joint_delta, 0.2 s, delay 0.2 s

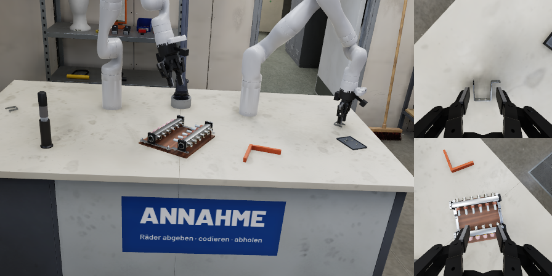R joints 30 10 -8 109 -5 40 15, 411 -29 1022, 24 29 -93, 77 -64 0, 48. L joints -60 42 26 107 -28 38 50, 164 763 799, 0 -1 -100, 78 -62 0, 48. Camera 2093 -18 1566, -90 7 -42, 4 100 7

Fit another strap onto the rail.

L490514488504490480510500
